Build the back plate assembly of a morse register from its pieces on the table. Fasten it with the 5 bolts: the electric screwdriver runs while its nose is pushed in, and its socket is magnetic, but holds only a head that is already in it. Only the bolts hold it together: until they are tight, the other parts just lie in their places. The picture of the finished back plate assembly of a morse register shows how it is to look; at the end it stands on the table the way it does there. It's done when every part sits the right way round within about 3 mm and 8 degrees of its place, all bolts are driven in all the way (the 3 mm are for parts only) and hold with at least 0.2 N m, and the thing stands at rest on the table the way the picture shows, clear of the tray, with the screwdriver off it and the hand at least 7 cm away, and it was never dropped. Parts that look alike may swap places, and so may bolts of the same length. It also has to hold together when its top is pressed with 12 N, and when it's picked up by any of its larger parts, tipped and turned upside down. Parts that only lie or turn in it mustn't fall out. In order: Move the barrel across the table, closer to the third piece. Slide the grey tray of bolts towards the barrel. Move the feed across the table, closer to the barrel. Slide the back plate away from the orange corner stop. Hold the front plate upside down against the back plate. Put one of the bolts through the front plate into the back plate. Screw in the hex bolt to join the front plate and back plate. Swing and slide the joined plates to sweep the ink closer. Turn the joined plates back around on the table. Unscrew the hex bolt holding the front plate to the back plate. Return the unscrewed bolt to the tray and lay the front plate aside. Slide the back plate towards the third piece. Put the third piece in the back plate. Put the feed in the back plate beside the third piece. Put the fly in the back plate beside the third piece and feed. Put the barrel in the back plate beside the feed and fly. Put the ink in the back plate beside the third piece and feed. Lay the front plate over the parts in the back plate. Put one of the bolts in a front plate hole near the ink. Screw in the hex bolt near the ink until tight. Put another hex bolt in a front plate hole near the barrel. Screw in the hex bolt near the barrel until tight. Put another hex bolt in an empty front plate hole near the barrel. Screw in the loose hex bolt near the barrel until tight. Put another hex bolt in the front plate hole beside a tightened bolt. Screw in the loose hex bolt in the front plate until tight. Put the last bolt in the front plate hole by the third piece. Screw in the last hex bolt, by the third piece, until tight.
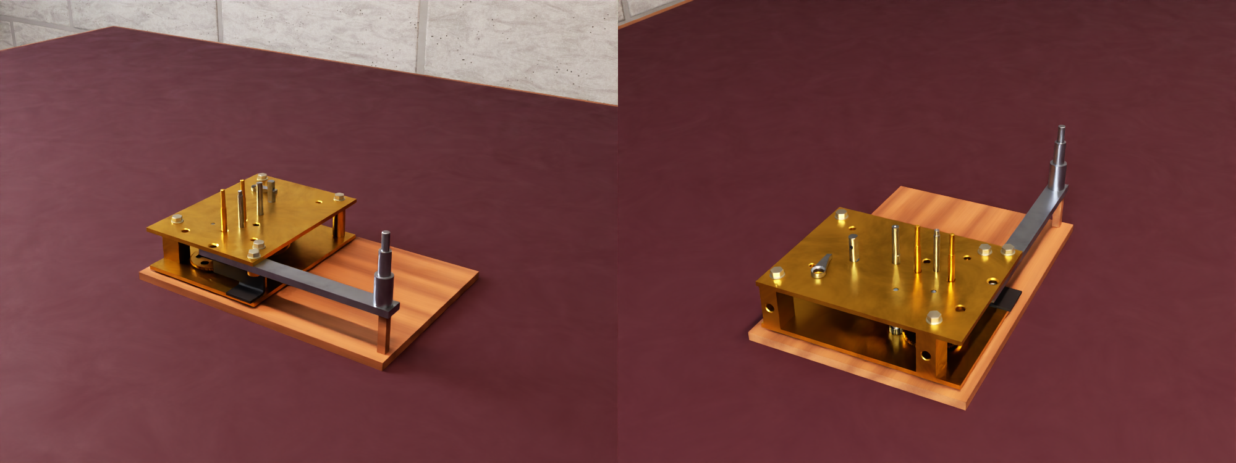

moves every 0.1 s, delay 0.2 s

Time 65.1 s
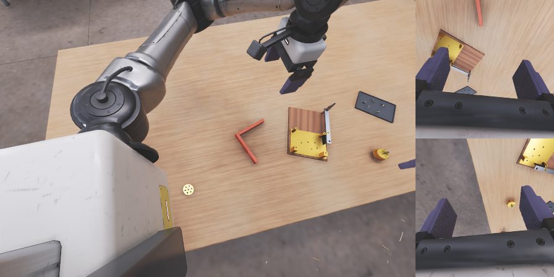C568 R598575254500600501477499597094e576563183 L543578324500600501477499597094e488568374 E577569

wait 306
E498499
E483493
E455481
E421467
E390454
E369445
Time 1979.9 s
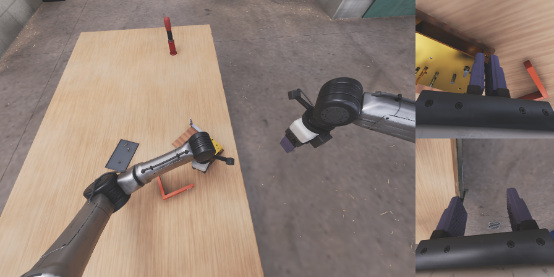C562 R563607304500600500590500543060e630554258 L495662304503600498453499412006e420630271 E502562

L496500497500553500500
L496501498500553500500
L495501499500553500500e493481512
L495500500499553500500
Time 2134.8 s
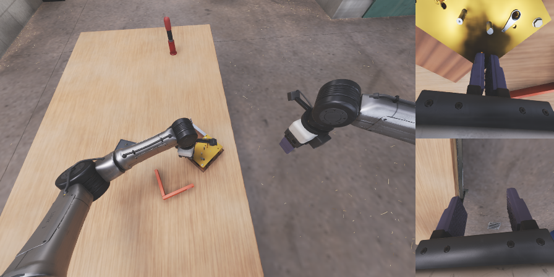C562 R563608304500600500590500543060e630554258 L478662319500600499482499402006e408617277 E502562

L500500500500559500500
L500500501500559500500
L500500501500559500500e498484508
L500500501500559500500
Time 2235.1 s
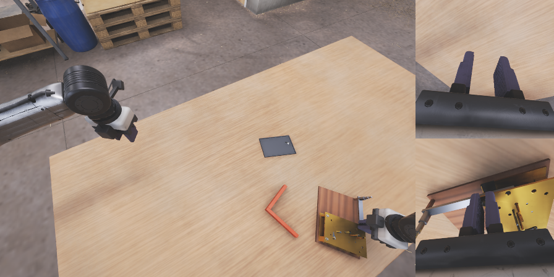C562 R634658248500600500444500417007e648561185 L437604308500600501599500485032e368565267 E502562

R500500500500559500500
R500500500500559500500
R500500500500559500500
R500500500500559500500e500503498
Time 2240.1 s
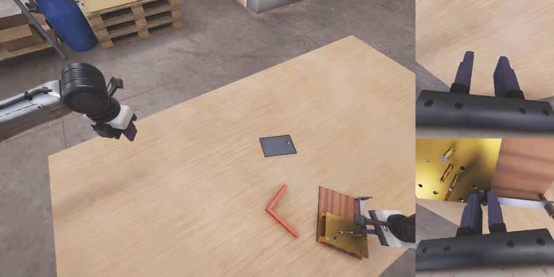C562 R634656248500600501492499600012e648562183 L437602308500600501599500485032e368564267 E502562

R500500500500441500500e500499501
R500500501500442500500
R500500500500442500500
R500500500500441500500
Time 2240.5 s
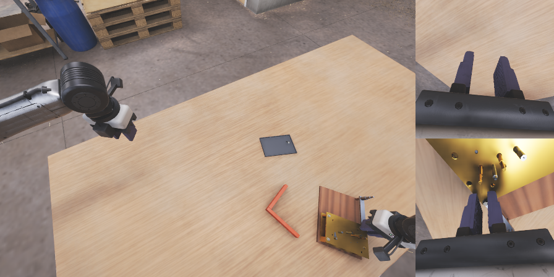C562 R633655248499600501419499558012e648560184 L437602308500600501599500485032e368564267 E502562

R500501500500441500500e500500501
R500501500500441500500
R499500500500441500500
R499499500500441500500
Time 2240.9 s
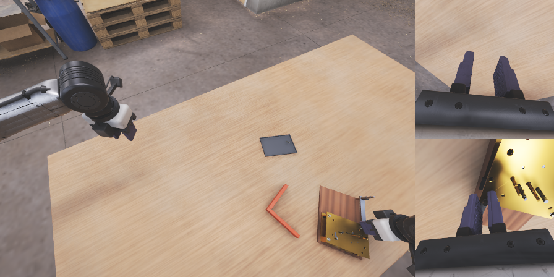C562 R634655248499600500403499476012e648559185 L437602308500600501599500485032e368563267 E502562

R500500500500441500500
R500500500500441500500e500500500
R500500500500441500500 Le500497500
R500500500500441500500e500499500
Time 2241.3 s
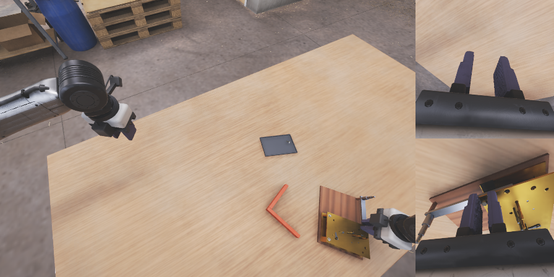C562 R634655248499600499457499410012e648557186 L437601308500600501599500485032e368563267 E502562

R500500500501441500500 Le500498500
R500500500500441500500e500502498
R500500500500441500500
R500501501500441500500
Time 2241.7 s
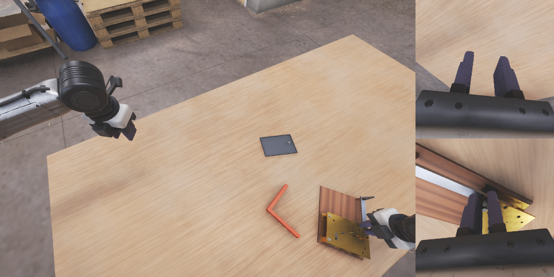C562 R634655248500600499541499409012e648557186 L437602308500600500599500485032e368564267 E502562

R501499500500442500497
R501500500500456500497
R500500500500480500497
R499500499500495500497
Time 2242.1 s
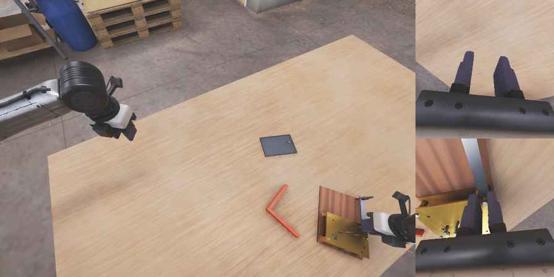C562 R634655248501600499596499473012e648557187 L437602308500600501599500485032e368564267 E502562

R500500499500500500497
R500500500500500500497
hold
hold
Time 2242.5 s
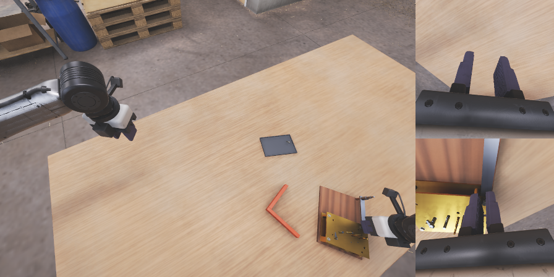C562 R634655248501600500600499491008e648557187 L437602308500600501599500485032e368564267 E502562

hold
R500500500500516500500
R500500500500539500500e500503497
R500500500500554500500
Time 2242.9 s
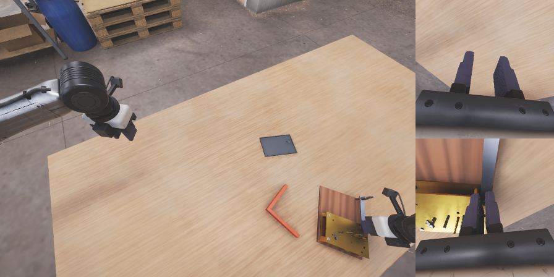C562 R634655248501600500600499491007e648557187 L437602308500600501599500485032e368564267 E502562

R500500500500558500500
R500500500500559500500
R500500500500559499500e500503497
R500500500500559499500
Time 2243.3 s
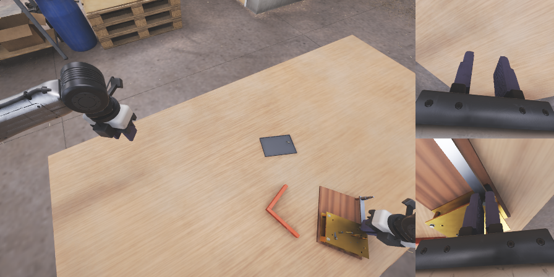C562 R634656248500600499571499429007e648558187 L437602308500600501599500485032e368564267 E502562

R500500500500559500500
R500500500500559500500
R500500500500559500500
R500500500500559500500e500503496
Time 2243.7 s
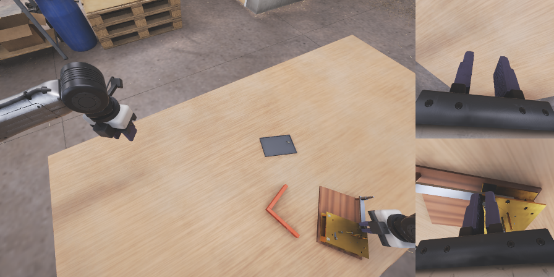C562 R634656248500600499491499400007e648559186 L437602308500600501599500485032e368564267 E502562

R500500500500559500500
R500500500500559500500
R500500500500559500500
R500500500500559500500e500503497
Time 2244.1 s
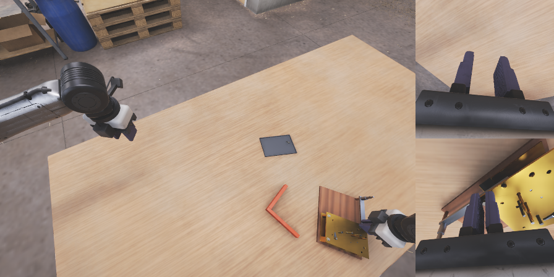C562 R633656248499600500418499443007e648560185 L437602308500600501599500485032e368564267 E502562

R500500499500559500500
R500500499500559500500
R500500499500559500500
R500500500500559500500e500503497
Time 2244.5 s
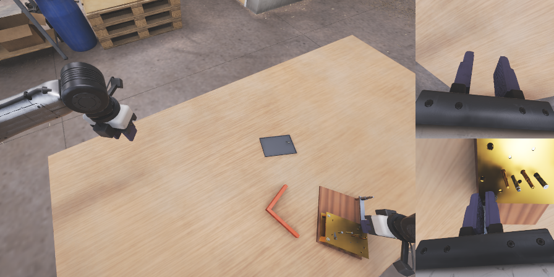C562 R633656248500600501404499526007e648561184 L437602308500600501599500485032e368564267 E502562

R500500500500559500500
R500500500500559500500
R500500500500558500500
R500500500500559500500e499503496
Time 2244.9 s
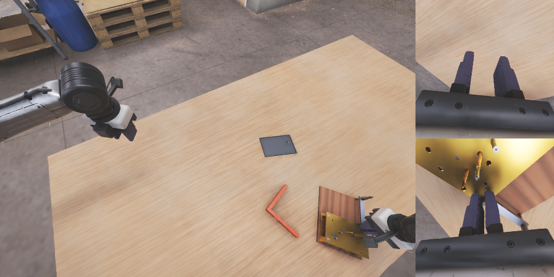C562 R633656248500600501458499591007e648561184 L437602308500600501599500485032e368564267 E502562

R500499500500559500505 Le500498500
R500499500500544500500e500503496
R500500501501520500500
hold
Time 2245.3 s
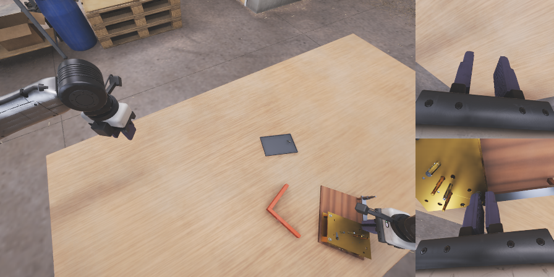C562 R634654248501600500543500590007e648560183 L437601308500600500599500485032e368563267 E502562

R500500500500500500500
hold
hold
hold
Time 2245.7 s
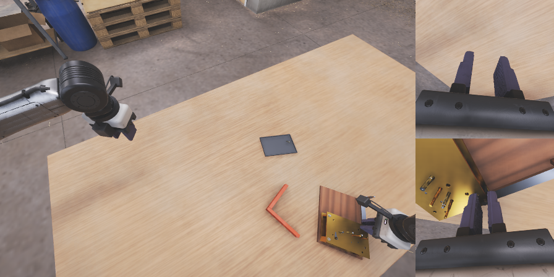C562 R634655248501600501558499581012e648562183 L437601308500600501599500485032e368563267 E502562

hold
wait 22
R500499500500492500500
R501498501500479499500
R502499502500465499500
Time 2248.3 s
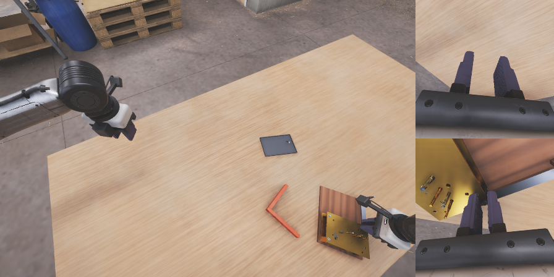C562 R634655248501600501557499582012e648562183 L437601308500600501599500485032e368563267 E502562

R502499503500456499500
R503499503500451499500
R503500503500449498500e500501502
R503501504500449498500
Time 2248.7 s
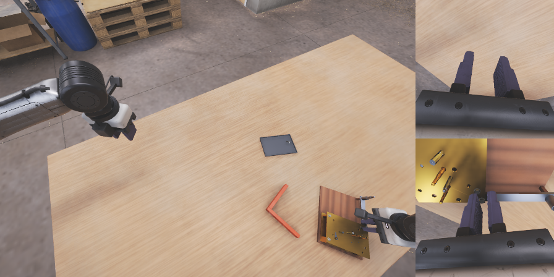C562 R634654249502600502506498600012e648561184 L437601308500600501599500485032e368563267 E502562

R502500504500450499500
R502500503500457499500
R502502503501468499497
R501503501501481499497
